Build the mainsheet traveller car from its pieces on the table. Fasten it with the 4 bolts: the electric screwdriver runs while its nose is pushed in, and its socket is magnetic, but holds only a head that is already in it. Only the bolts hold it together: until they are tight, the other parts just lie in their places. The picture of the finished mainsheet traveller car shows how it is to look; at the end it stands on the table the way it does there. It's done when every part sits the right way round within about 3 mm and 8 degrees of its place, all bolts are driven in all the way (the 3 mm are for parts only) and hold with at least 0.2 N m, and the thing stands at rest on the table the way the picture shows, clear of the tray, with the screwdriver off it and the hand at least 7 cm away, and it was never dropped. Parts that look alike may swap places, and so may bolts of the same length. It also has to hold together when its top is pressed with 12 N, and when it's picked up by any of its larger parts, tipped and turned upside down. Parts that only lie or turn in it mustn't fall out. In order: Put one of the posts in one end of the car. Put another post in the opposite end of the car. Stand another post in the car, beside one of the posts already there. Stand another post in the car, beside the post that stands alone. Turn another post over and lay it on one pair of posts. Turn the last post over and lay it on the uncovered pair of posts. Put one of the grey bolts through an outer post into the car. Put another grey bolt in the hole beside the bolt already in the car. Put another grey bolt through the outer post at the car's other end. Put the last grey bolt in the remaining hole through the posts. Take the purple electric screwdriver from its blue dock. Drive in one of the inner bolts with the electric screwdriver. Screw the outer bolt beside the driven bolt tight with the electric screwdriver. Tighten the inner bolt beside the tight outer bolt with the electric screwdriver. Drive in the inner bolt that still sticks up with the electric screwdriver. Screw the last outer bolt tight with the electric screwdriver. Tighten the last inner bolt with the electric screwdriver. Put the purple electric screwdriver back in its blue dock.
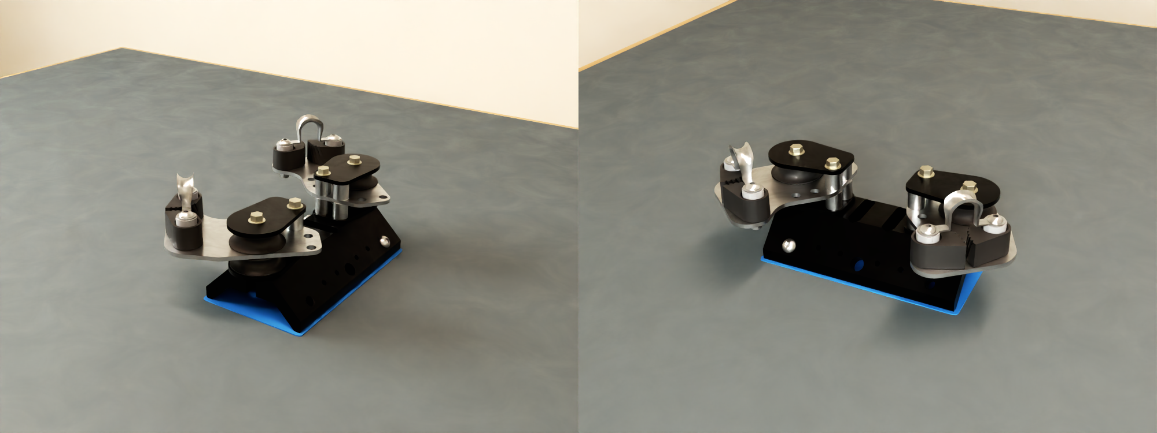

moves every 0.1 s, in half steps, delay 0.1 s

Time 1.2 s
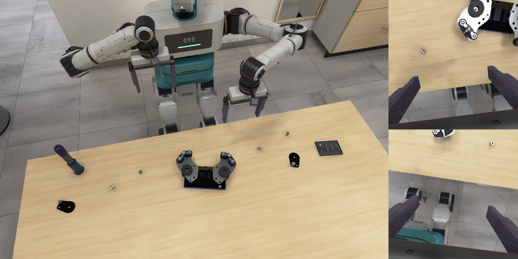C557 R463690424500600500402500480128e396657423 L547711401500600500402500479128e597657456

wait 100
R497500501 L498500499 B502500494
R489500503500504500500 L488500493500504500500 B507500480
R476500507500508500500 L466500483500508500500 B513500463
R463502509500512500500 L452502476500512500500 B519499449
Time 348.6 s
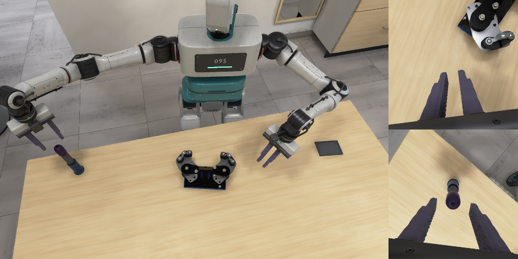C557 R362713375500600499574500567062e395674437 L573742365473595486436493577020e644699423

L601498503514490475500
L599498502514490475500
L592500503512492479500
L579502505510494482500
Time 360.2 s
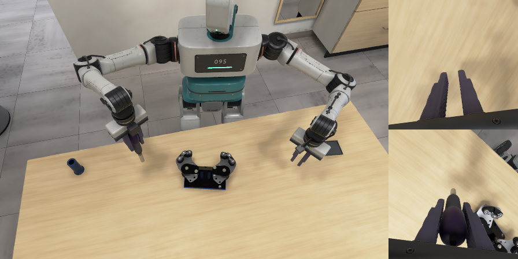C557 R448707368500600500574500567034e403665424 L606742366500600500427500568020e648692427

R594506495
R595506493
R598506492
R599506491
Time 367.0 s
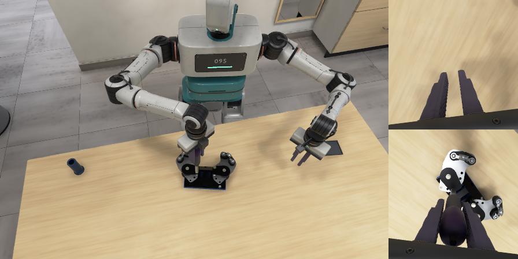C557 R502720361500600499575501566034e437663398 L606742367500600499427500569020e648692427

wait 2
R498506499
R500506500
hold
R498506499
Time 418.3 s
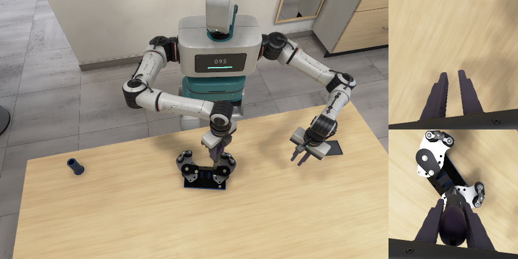C557 R522722365500600499574500567034e452663393 L606742367500600499427500568020e648692427

hold
hold
hold
hold
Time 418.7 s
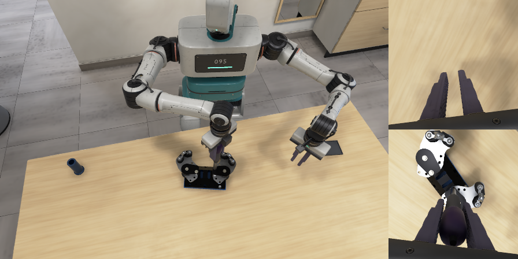C557 R522722365500600499574500567034e452663393 L606742367500600499427500568020e648692427

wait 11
R497504501
R499496502
R495482502
R490468501
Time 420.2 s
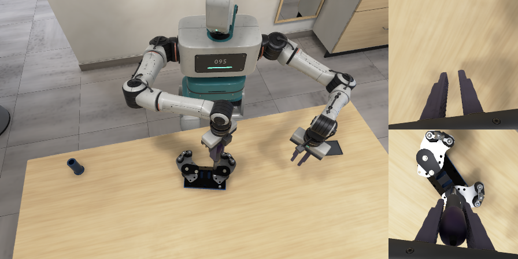C557 R522721365500600499574500567034e452663393 L606742366500600500427500568020e648692427

R471456502
R454462504e463478514
R432476504
R412490502
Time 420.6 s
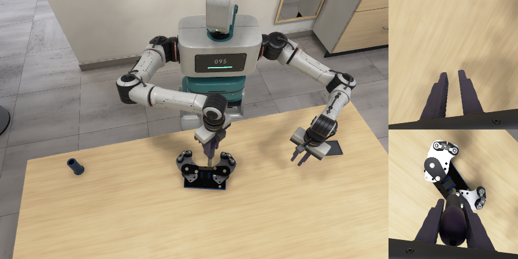C557 R514714366500600499574500567034e448659395 L606742366500600499427500568020e648692427

R404496504
R402496508
R402496508
R403496506
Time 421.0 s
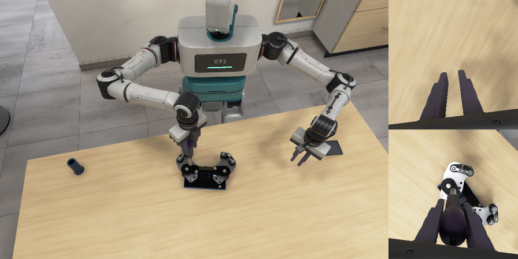C557 R493713367500600499574500567034e430661402 L606742366500600500427500569020e648692427

R402496508
R403496510
R402498508e442508552
R402500503
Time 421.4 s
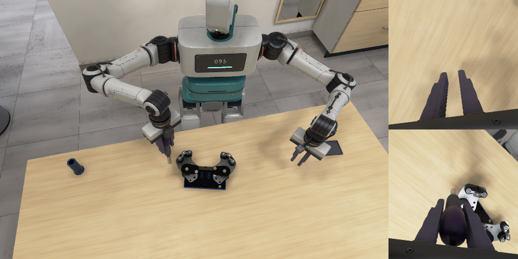C557 R471713369500600499574500567034e414664412 L606742366500600500427500569020e648692427

R404500504
R406502505
R406500505
R405500507
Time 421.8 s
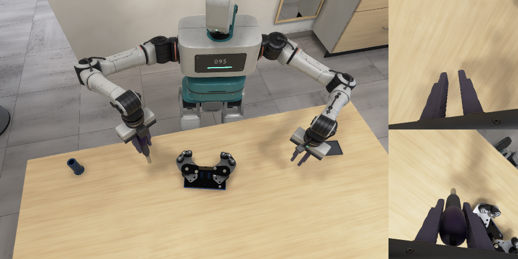C557 R449714370500600500574500567034e403667423 L606742366500600500427500568020e648692427

R402498508
R400496507
R400496507e478504545
R400498507
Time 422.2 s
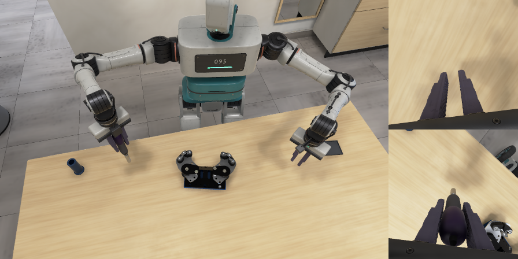C557 R427714371501600500574500567034e397670434 L606742366500600499427500568020e648692427

R401496505
R401498505
R401500505
R403500506
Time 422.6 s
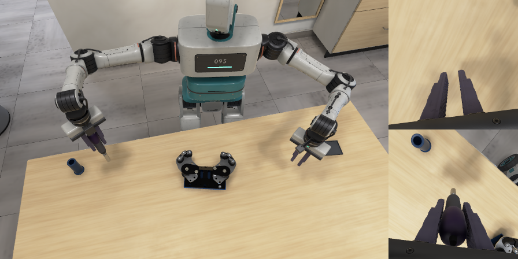C557 R405713372501600500574500567034e393672441 L606742366500600499427500569020e648692427

R404502504
R403502502
R405502502
R409502504
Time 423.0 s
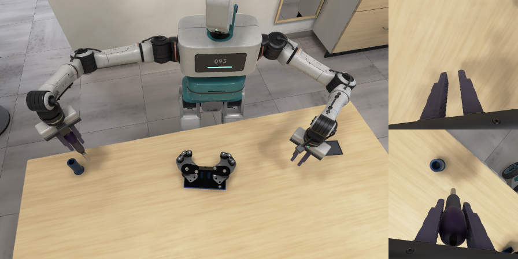C557 R383714373501600500574499567034e392672443 L606742366500600499427500568020e648692427

R417506505
R429510504
R451510503
R475506500
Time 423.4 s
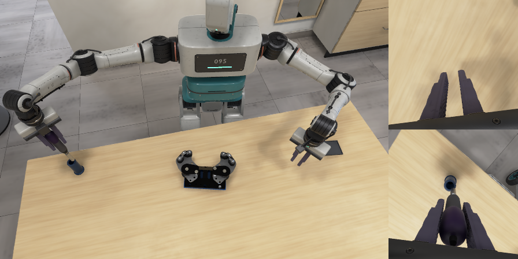C557 R366717375501600500574500567034e393672441 L606742366500600499427500568020e648692427

R492502498
hold
R501498498
hold
hold
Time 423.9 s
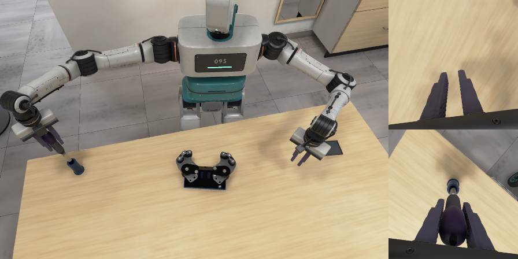C557 R364718374500600500574500567034e394672440 L606742366500600500427500568020e648692427

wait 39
R500500500
R501504498
R501512498
R503518499
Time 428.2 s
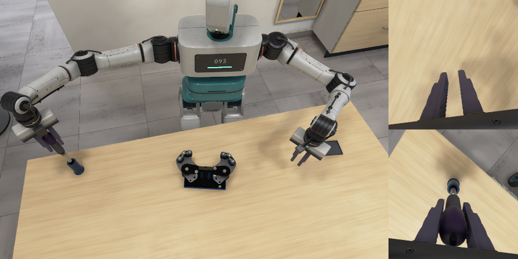C557 R364719374500600500574500567034e394672440 L606742366500600500427500568020e648692427

R502524501
R500528500
R499534502
R499538502
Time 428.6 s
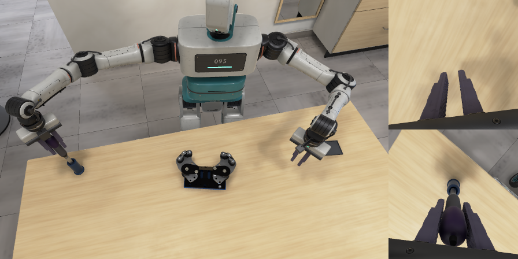C557 R364725374500600500574500567034e393674441 L606742366500600500427500569020e648692427

R499544502
R502546501
R502542501
R502534501e499500506
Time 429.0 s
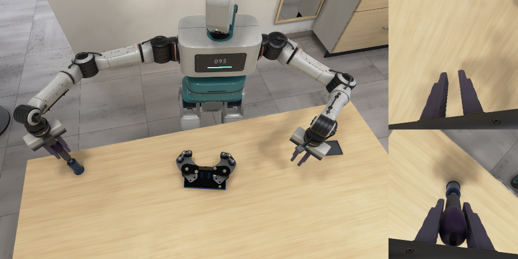C557 R364735374500600500574500567034e392677443 L606742366500600500427500569020e648692427

R502522501
R501512498
R500506500
hold
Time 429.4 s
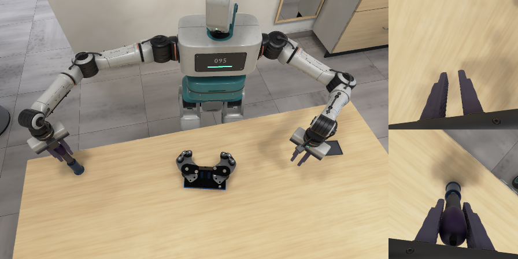C557 R364740374500600499574500567034e392677444 L606742367500600500427500568020e648692427

hold
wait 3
R500500500
R500502500
R500504500
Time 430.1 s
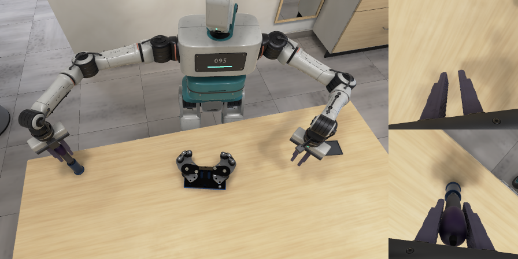C557 R364741374500600500574500567034e392677444 L606742366500600500427500568020e648692427

R500506500
R500508500
R501508498
R501508498
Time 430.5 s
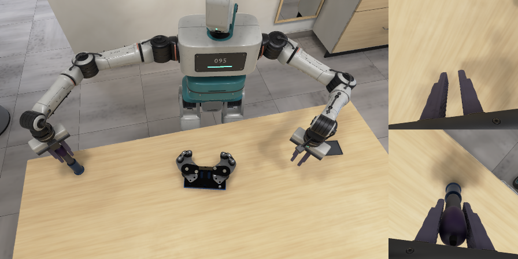C557 R364743374500600500574501567034e392678444 L606742366500600499427500569020e648692427

R500498500
hold
hold
hold
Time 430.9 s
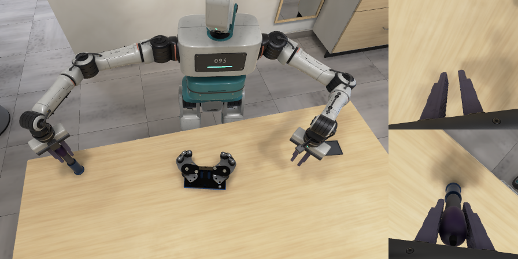C557 R364743374500600500574500567034e392678444 L606742367500600500427500568020e648692427

hold
hold
R501500498500500500523
hold
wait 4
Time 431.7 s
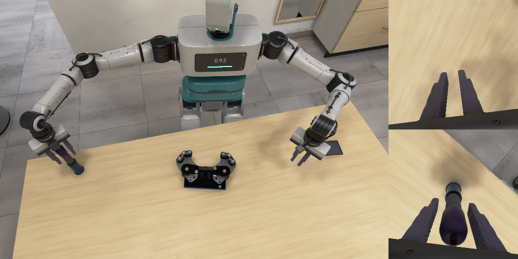C557 R364743374500600500574500567057e392678444 L606742366500600499427500568020e648692427

R499496502
R499490502
R500478500
R503464499
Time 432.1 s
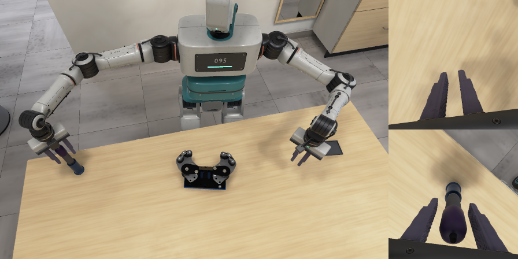C557 R364741374500600500574500567057e392678444 L606742367500600499427500568020e648692427

R505450498
R503440499
R500436500
R500434500
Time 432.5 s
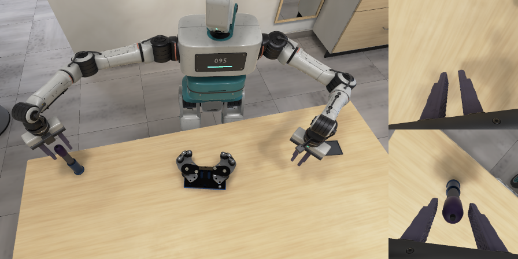C557 R364729374500600499574501567057e392675443 L606742367500600500427500568020e648692427

R499436497
R499442497
R500456500
R499470502
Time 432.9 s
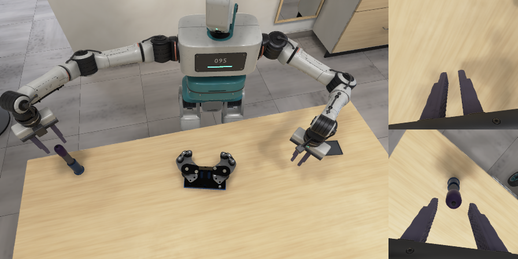C557 R364716373500600499574501567057e394671439 L606742367500600499427500568020e648692427

R497482501
hold
hold
hold
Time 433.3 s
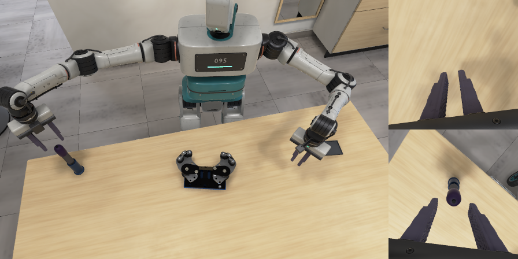C557 R364712374500600500574500567057e395670438 L606742367500600499427500569020e648692427

hold
hold
hold
hold
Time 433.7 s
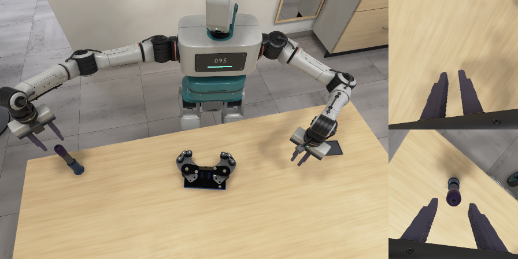C557 R364712374500600500574500567057e395670438 L606742367500600499427500569020e648692427

hold
hold
hold
hold
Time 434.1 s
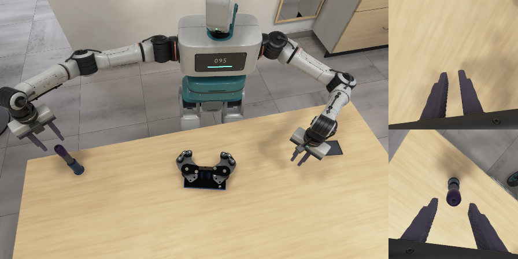C557 R364712374500600500574500567057e395670438 L606742367500600499427500568020e648692427

done
